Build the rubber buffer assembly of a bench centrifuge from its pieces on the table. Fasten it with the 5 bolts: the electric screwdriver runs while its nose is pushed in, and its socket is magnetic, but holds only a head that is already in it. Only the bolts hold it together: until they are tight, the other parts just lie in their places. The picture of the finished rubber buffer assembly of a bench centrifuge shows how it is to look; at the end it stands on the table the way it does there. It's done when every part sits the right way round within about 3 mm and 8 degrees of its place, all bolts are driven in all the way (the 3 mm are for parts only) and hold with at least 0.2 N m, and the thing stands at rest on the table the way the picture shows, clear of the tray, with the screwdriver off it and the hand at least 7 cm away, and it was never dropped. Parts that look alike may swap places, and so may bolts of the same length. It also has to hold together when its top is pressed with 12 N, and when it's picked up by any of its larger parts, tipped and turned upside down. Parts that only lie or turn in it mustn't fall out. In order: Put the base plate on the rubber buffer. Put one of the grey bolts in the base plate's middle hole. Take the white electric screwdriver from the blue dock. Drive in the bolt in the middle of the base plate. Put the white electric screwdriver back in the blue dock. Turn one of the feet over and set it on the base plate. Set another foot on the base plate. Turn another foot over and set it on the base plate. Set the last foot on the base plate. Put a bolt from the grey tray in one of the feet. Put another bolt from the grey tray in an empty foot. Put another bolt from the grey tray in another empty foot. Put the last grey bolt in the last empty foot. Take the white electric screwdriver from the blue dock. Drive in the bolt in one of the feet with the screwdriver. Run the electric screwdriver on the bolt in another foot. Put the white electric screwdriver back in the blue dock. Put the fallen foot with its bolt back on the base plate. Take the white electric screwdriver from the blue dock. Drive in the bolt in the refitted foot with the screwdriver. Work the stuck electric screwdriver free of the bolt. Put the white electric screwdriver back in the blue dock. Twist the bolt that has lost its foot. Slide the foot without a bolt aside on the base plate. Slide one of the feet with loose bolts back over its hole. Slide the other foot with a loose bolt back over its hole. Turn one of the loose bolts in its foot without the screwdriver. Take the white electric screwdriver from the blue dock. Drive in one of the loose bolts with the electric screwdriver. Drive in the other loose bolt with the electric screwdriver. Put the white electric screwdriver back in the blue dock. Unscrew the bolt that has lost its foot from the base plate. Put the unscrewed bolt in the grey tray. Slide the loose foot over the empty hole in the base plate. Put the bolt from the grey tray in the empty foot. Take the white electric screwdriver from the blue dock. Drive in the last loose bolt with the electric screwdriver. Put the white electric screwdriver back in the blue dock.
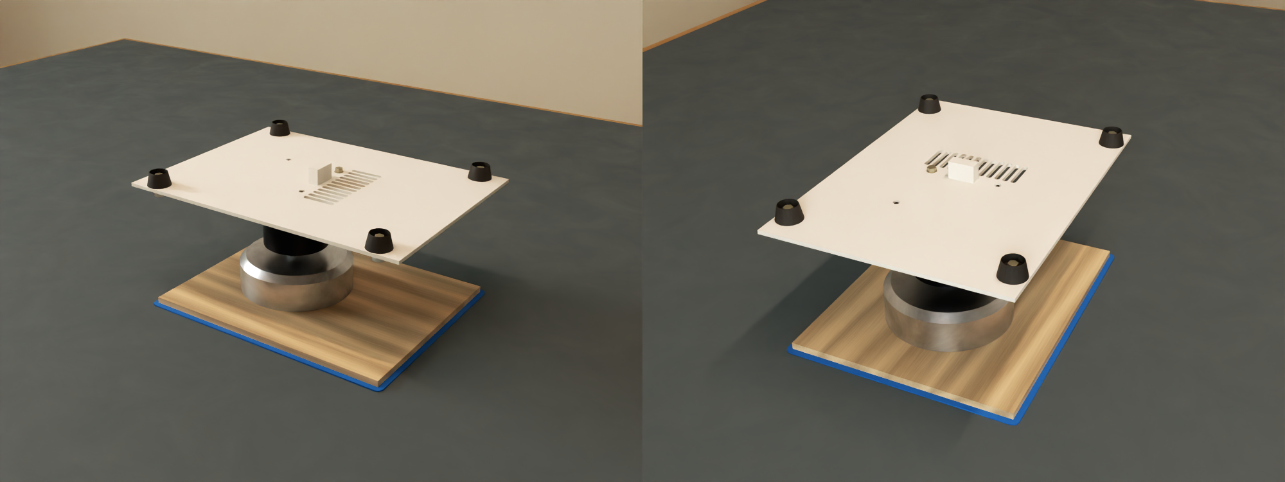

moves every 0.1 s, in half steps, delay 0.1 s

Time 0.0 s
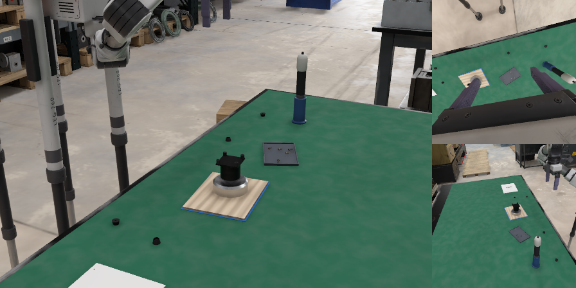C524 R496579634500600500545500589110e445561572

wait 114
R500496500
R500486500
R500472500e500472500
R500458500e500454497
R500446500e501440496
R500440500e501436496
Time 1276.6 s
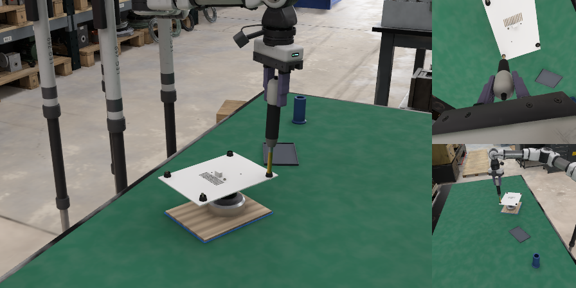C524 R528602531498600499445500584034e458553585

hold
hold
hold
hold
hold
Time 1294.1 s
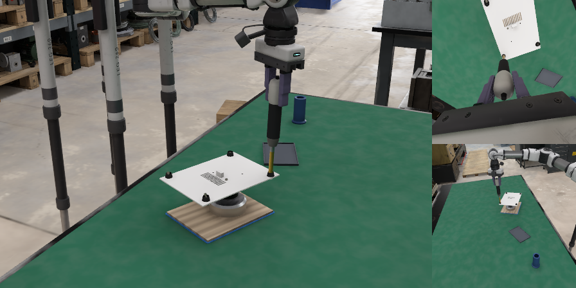C524 R529602531499600500445500584034e458554585

R503492490503500502500
R507492490
R509492494499502504500
R510494497
R509494502495500504500
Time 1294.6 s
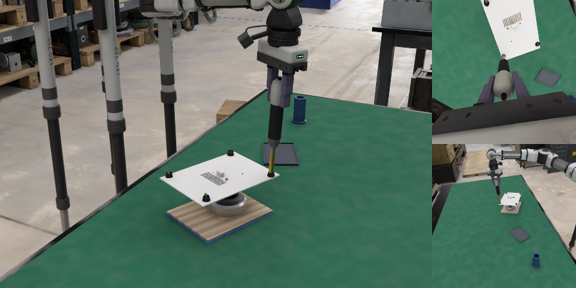C524 R530602530496600501446497584034e463554585

R506494505
R502494507494500501500
R498494509493500500500
R495494506494500498500
R493494502497498498500
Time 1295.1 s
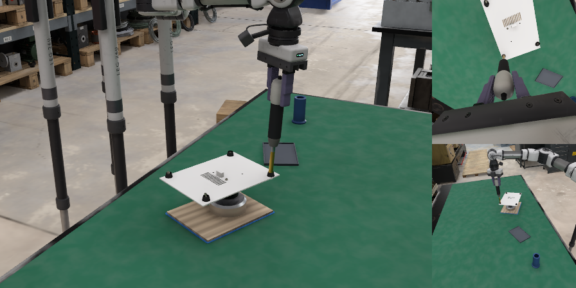C524 R530602532497600498446500584034e459553585

R494494498498498496500
R493494492500500497500
R496492489501500498500
R498492486503500500500
R500492487502500501500
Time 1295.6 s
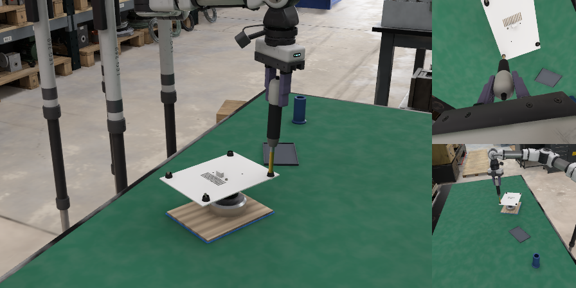C524 R529602531498600501445499583034e460554585

R502492487500502503500
R506492492
R508494496496500505500
R507494500
R506492505495500504500
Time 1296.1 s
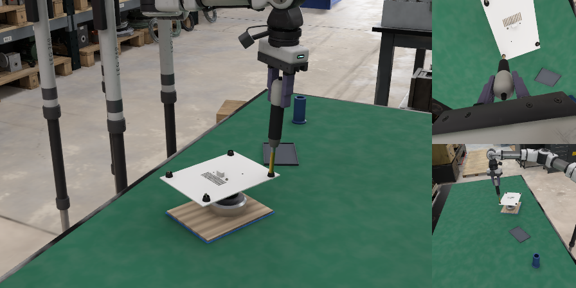C524 R530602530496600501445497584034e463554585

R502492507493500502500
R498492509493500500500
R494492508494500498500
R495492504
R494492498497500498500
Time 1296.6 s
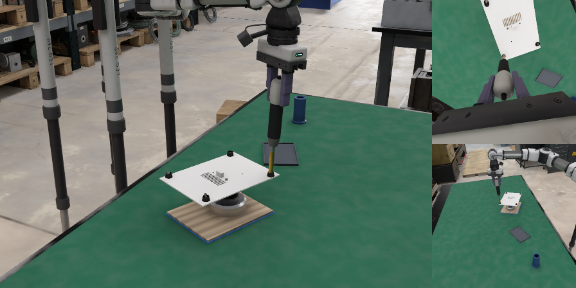C524 R530602532497600498446500584034e459553585

R492492494500500497500
R492492491500500497500
R496490489501500498500
R500490487502500501500
R504490488500500503500
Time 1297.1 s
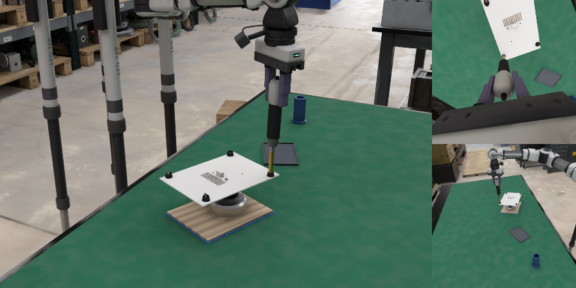C524 R529602530498600501445498584034e460554585

R507490490499500504500
R509490494
R508492499496500505500
R508492503495500504500
R505492506493500502500
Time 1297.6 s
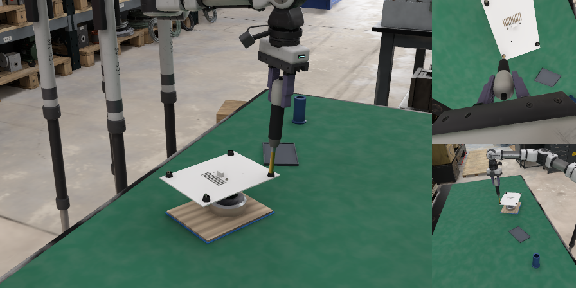C524 R531602530496600501445497584034e463554585

R503492510493500500500
R498490509
R495490506494500498500
R494490501497500498500
R493490500498500496500
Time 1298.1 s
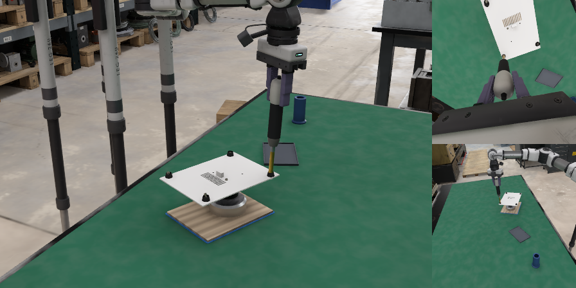C524 R530602531497600498446500584034e459553585

R492490494500500497500
R494490491501500498500
R499490492
R505490496498500503500
hold
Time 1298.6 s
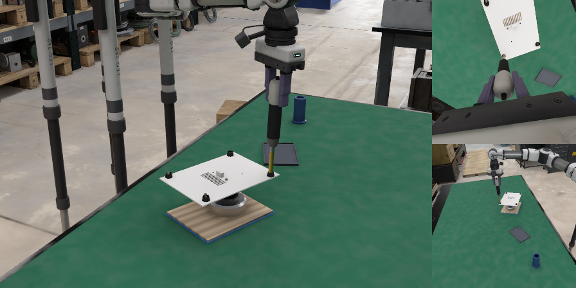C524 R529602531498600500446499584034e460554585

R498490499497500500500
R494490498
R493490500497500498500
R493490500
hold
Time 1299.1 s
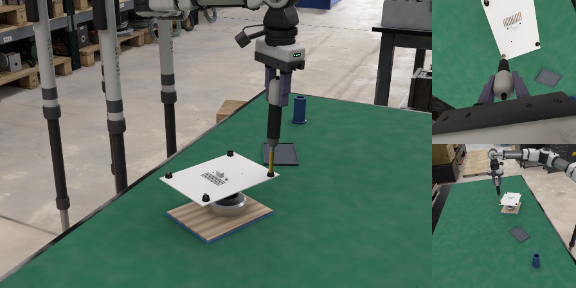C524 R529602531499600499445500584034e458554585

hold
hold
hold
hold
hold
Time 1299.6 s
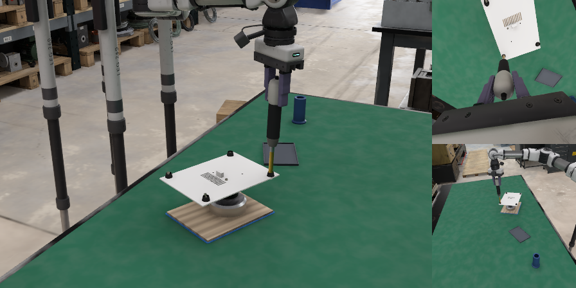C524 R529602531499600499445500584034e458554585

hold
hold
hold
hold
hold
